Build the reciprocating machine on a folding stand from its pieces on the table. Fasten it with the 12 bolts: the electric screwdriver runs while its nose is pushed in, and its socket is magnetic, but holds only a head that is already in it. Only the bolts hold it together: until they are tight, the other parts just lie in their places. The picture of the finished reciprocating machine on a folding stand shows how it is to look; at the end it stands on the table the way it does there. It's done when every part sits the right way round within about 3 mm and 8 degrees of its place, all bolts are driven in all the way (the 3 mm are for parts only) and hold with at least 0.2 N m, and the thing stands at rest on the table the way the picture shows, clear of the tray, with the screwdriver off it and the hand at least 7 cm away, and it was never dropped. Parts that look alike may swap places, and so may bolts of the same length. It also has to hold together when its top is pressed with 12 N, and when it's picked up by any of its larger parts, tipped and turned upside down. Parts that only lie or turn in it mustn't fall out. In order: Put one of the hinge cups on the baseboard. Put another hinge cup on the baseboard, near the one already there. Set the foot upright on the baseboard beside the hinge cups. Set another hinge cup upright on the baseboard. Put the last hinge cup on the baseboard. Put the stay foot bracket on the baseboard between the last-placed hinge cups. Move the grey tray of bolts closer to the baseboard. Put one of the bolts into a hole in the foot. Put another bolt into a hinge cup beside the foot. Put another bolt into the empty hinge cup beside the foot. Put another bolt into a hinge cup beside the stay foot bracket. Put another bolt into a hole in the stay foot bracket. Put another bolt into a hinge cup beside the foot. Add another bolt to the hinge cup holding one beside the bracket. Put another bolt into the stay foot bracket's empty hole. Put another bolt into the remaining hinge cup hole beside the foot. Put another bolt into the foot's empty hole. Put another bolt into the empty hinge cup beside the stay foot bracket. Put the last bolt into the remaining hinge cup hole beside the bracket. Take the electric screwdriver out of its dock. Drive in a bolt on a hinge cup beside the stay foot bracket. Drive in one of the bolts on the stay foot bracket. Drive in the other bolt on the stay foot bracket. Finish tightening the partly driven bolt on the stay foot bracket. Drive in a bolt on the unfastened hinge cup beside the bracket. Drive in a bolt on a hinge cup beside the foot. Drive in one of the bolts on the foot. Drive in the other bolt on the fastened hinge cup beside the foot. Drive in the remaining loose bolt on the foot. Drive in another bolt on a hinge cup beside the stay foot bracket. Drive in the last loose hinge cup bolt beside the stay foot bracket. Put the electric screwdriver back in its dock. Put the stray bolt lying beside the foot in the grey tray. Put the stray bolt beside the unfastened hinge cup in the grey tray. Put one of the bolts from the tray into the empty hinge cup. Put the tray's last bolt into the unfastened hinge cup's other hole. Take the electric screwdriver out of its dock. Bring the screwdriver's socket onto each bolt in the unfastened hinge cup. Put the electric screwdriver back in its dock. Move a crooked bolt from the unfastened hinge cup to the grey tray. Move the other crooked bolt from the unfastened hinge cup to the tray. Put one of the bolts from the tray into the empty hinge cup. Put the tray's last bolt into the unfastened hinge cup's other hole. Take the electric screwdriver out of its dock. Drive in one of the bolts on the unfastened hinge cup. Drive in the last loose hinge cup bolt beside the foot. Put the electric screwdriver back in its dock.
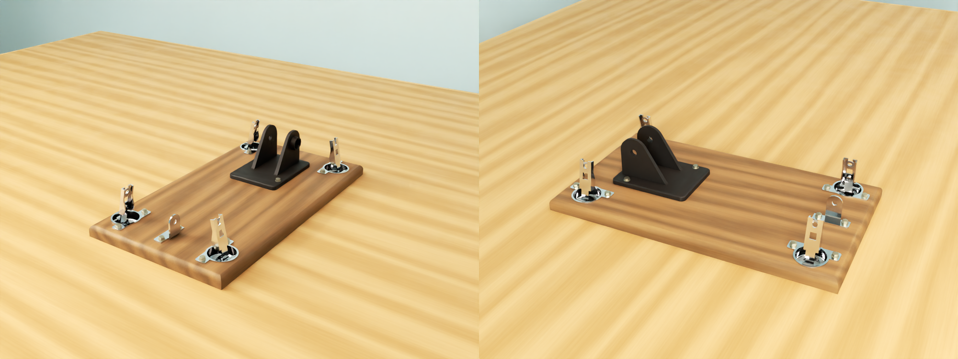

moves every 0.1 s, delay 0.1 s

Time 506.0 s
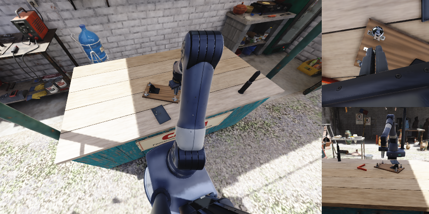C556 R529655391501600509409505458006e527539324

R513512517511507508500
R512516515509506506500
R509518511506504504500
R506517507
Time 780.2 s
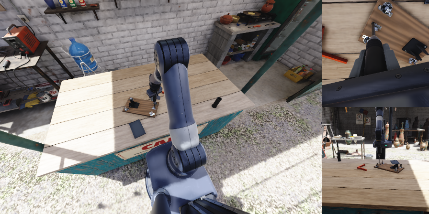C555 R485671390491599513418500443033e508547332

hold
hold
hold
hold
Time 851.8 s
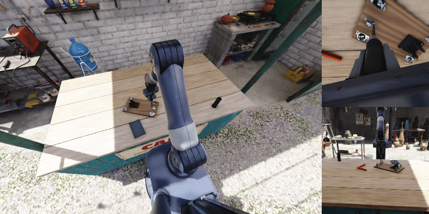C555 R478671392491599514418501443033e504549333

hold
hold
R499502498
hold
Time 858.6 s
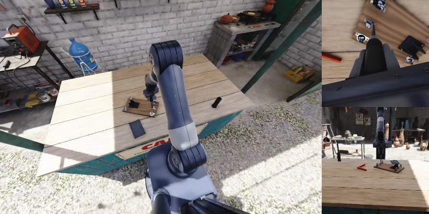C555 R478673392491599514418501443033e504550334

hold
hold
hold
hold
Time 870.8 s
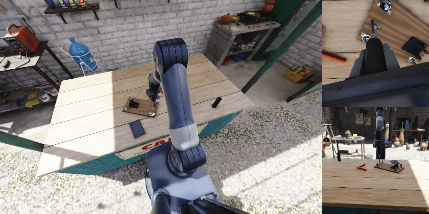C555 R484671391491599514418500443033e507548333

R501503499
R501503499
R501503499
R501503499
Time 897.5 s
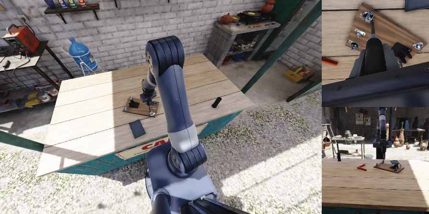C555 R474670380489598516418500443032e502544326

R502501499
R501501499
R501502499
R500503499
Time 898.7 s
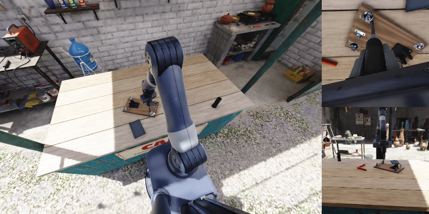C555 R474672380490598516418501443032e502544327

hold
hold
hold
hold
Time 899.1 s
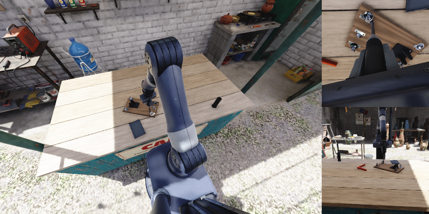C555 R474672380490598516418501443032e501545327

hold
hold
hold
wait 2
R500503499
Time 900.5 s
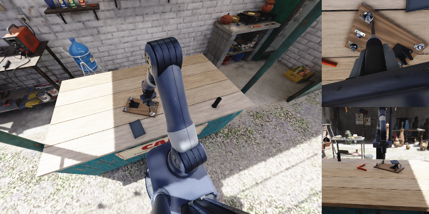C555 R474672380490598516418501443032e501545327

hold
R501503498
hold
hold
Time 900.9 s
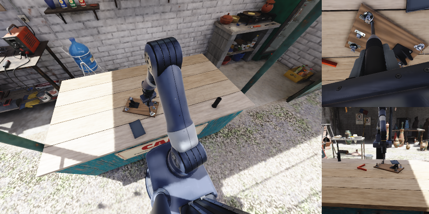C555 R474673380490598516418501443032e501545327

R500503499
hold
hold
hold
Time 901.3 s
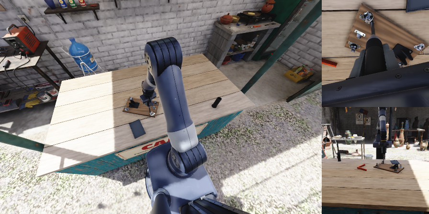C555 R474673380490598516418501443032e501545327

R501504499
hold
hold
R500503498
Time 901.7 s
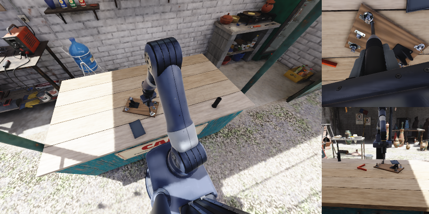C555 R474673380490598516418501443032e501545328

hold
hold
R500503499499500501500
hold
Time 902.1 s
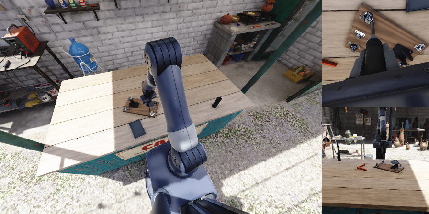C555 R474673380490598516418501443032e501545328

hold
hold
hold
hold
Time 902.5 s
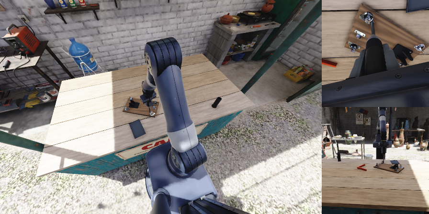C555 R474673380490598516418501442032e501545328

R500503499
hold
R500504499
hold
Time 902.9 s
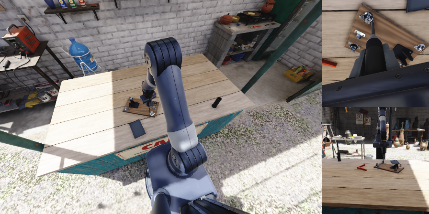C555 R474673380490598516418501442032e501545328

hold
hold
hold
hold
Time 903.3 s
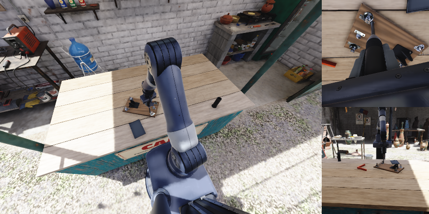C555 R474673380490598516419501442033e501546328

hold
hold
hold
hold
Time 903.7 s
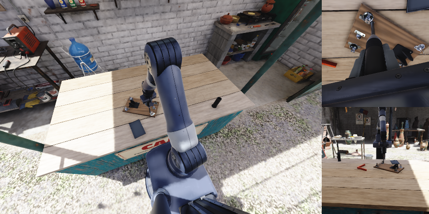C555 R474673380490598516418501442033e501546328

hold
hold
hold
hold
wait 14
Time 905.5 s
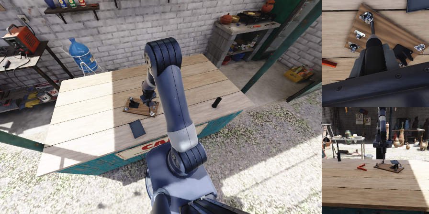C555 R474673380490598516418501442033e501546328

hold
hold
hold
hold
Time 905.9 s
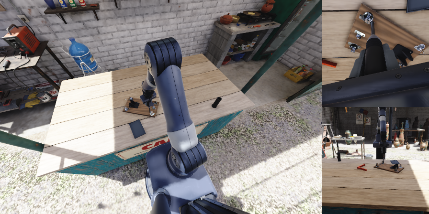C555 R474673380490598516418501442033e501546328

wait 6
R499501499499500500500
R498498499499500498500
R494499499499500496500
R491501500498500493500
R487502501497500490500
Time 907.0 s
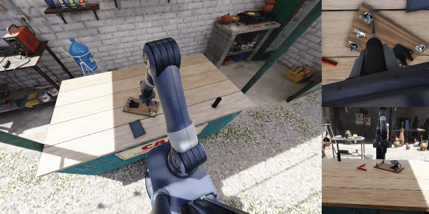C555 R473673380494599516418504443033e499546327

R485503502497500488500
R485504501497500488500
R486504501497500488500
R488505501497500489500
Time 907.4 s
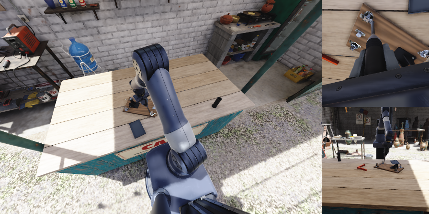C556 R470676375512599512420517442033e494553323

R490505501497500491500
R492504500498500493500
R495503500499500495500
R497500499
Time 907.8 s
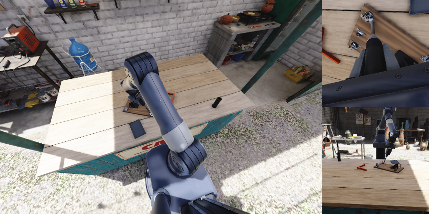C556 R465677376528596509424527441033e486560325

R499498500
R499496500
R499494500
R500491499500500501500
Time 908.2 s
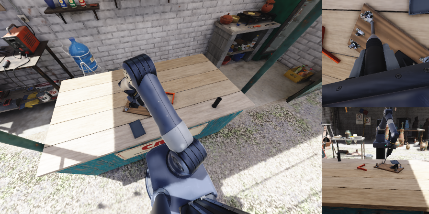C556 R463677376529595508424528441033e485562325

R499489499500500502500
R495486500
R490484502500500501500
R481482504501500503500
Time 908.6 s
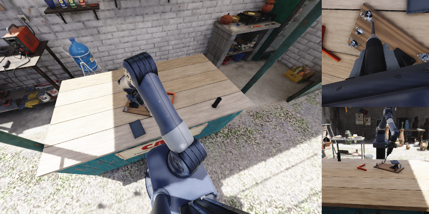C556 R462673376528596508424527441033e486559323

R472482506502500506500
R464482507502500509500
R458483509502500511500
R454485510503500513500
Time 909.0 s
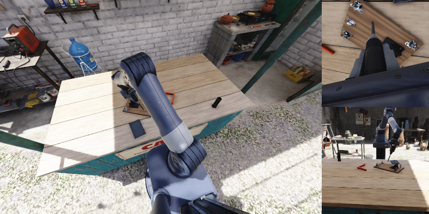C556 R450666379520598510422522441033e484559322

R454487510503500515500
R458491509503500514500
R464495508503500512500
R469499506502500510500
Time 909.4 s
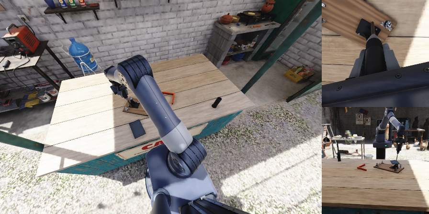C556 R430661383500599513419508442032e481561321

R476501505502500507500
R484504503501500504500
R490504502
R496503501500500501500
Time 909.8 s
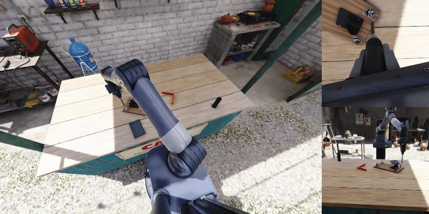C556 R418662385489598516418501442032e478565322

R500499500
hold
hold
hold
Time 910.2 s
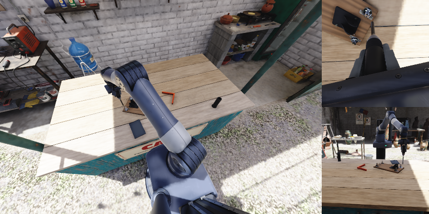C556 R417663386489598516418500442032e477567323

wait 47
R502500498
R503502497
R503505498
R502508499
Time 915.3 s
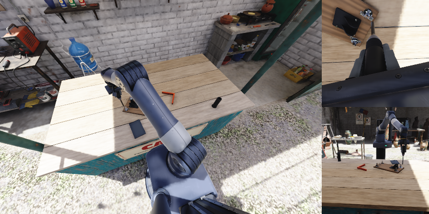C556 R418665385489598516418500442032e477567323

R501509499
R501509499
R502507499
R502506499
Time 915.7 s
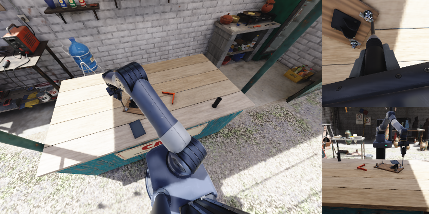C556 R418669385489598516418500442032e477568324

R501503500
R501502500
R501501499
R502501499
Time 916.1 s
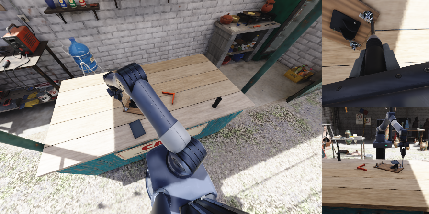C556 R418671385489598516418500442032e476570324

R501501499
R501501499
R501500499
R501500499
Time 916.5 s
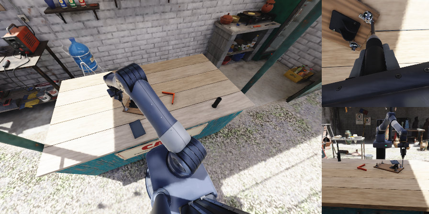C556 R418673385489598516418500442032e476570324

R501501499
R501502499
R501504499
R502504499
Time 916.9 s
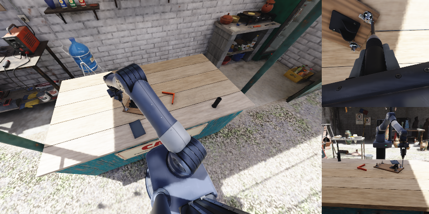C556 R417673385489598516418500442032e475571325

R502503500
R502503500
hold
R501504498
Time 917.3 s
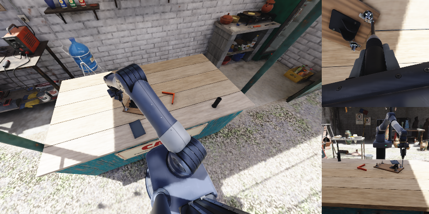C556 R418673386489598516418500442032e475571325

hold
hold
hold
R501502500
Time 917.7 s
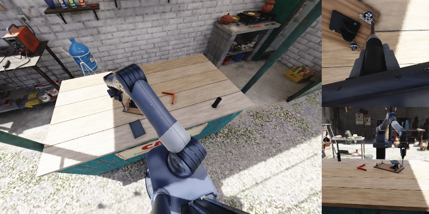C556 R417674385489598516418501442032e475571325

hold
hold
hold
hold
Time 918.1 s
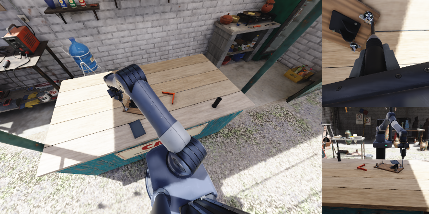C556 R418674385489598516418500442032e475571325

hold
hold
R500502499
R500503499
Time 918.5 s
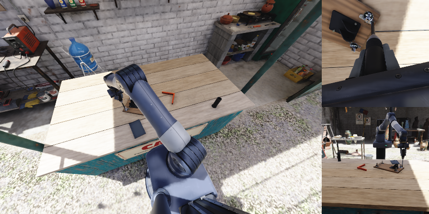C556 R418674385489598516418500442032e475571325

R501503499
R501503499
R501503499
R500504499
